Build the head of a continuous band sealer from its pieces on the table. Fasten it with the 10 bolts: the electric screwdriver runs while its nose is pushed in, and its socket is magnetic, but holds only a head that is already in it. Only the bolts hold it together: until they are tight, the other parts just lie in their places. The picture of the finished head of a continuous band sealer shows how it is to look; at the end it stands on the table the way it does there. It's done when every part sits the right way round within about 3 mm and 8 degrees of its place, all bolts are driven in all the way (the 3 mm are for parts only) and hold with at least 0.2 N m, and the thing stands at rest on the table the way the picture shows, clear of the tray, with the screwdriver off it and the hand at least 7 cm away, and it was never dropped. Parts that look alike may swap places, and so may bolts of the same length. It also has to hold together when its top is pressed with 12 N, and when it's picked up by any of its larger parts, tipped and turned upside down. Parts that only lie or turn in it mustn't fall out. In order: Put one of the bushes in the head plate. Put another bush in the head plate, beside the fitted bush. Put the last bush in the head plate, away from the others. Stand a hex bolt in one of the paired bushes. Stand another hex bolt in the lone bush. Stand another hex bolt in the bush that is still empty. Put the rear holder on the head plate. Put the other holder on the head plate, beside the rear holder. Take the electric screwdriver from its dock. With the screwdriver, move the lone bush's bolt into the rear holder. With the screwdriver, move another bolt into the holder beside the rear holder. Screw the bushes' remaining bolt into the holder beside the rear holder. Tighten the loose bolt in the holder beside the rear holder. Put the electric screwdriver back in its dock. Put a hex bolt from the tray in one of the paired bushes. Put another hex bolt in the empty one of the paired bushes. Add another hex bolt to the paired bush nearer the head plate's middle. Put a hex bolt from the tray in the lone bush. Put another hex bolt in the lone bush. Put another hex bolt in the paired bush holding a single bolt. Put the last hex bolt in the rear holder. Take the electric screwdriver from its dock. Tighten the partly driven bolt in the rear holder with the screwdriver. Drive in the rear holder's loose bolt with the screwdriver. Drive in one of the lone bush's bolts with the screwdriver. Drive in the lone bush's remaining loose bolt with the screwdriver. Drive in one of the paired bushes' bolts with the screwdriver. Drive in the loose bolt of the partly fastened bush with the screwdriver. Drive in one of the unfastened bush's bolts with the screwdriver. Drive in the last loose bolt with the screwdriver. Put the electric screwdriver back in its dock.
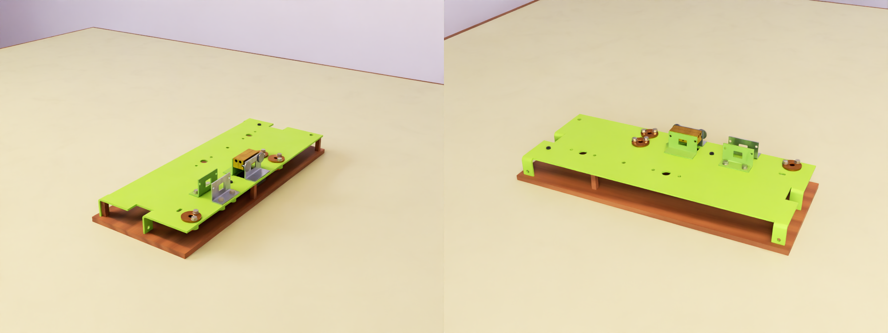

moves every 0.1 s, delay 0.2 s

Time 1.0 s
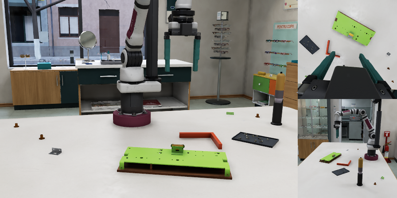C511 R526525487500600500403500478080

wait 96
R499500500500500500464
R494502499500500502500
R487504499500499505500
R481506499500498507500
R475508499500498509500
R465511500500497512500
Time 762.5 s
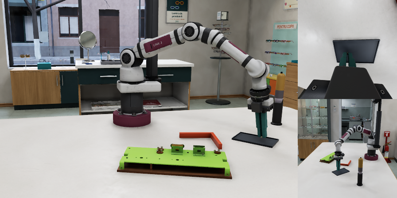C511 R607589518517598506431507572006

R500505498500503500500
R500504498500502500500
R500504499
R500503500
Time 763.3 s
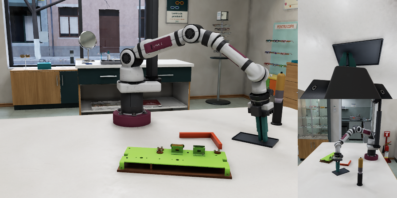C511 R607593517518598505437507577006

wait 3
R500500500500500500514
R500500500500500500508
hold
hold
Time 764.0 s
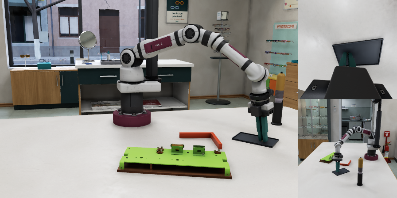C511 R607593517518598505437507577016

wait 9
R500500500500500500515
hold
R499499501501500500500
R499497501
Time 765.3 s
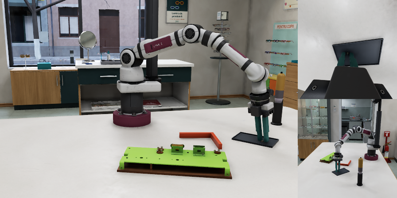C511 R607593517518598505437507577014

R500496500501500499500
R500495500502499499500
R500494500504499499500
R499493501507499498500
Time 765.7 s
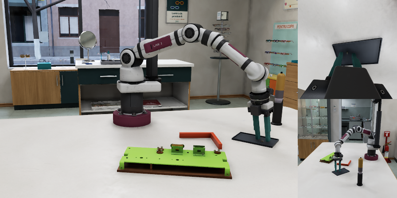C511 R607591517519598506437507577029

R499493501510499496500
R499493501516498491500
R499493502523497485500
R500491501526497480500
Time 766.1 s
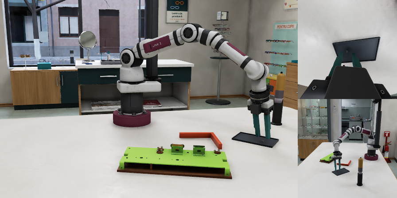C511 R606589518523596518436501577029

R500490501525498477500
R500490500522500475500
R500490499520502474500
R500492498516503477500
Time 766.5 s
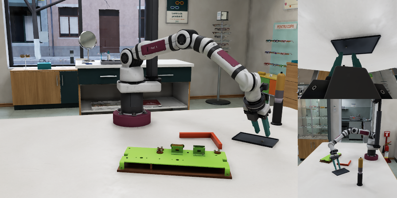C511 R606585518546574549432494573029

R500495498512503482500
R500499498508503487500
R500503497505502491500
R499505498503502495500
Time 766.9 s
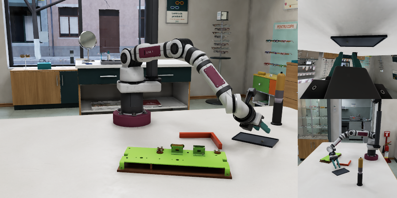C511 R606582517566546559434498575029

R500505500502501497500
R500504501
hold
hold
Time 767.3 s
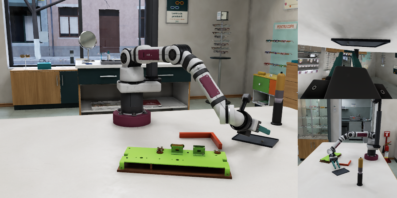C511 R606584517570539559435500576029

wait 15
R500500500500500500485
R500503500
R499507500500499500500
R499510500500498500500
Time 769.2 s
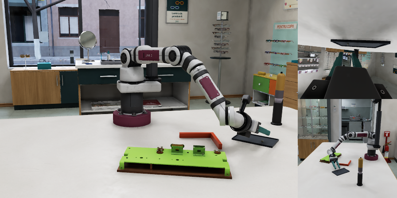C511 R606585517570539559435500576029

R499511500500498500500
R500510500500498500500
R500509500
R500508500
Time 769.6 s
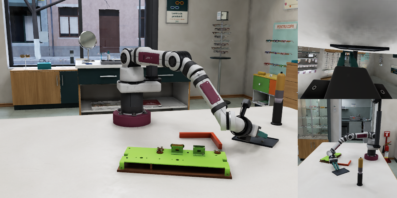C511 R606589517568539562433500574014

R501506500
R501504500
R501503499
R500502499
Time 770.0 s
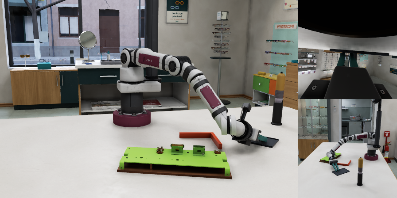C511 R606591517568539562433500574014

hold
R500501499
hold
R500501500500500500486
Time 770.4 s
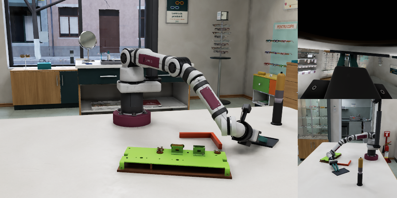C511 R606592517568539562433500574014

R500501500
hold
hold
hold
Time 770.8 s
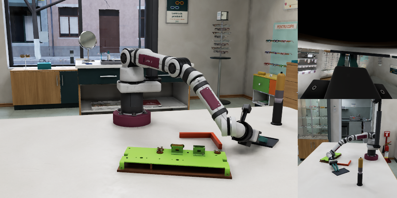C511 R606592517568539562433500574007

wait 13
R500500500
R500499500499500501500
R500498500
R500497500499499500500
